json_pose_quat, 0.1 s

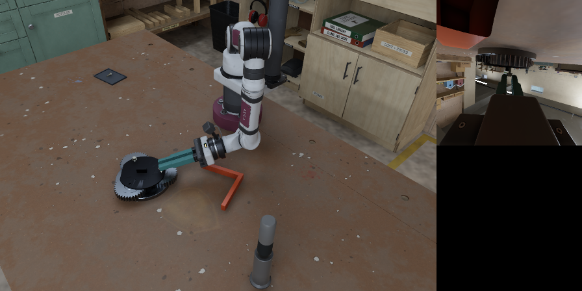R 366 89 63, 84 -49 -24, 50 86 0, 10. Camera 737 746 758, -50 -57 -65, -75 66 0
{"arm": {"position": [0.366, 0.089, 0.063], "rotation": [0.596, 0.205, 0.760, -0.162], "gripper": 0.010}}

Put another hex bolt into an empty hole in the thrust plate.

{"arm": {"position": [0.365, 0.090, 0.059], "rotation": [0.595, 0.205, 0.761, -0.159], "gripper": 0.000}}
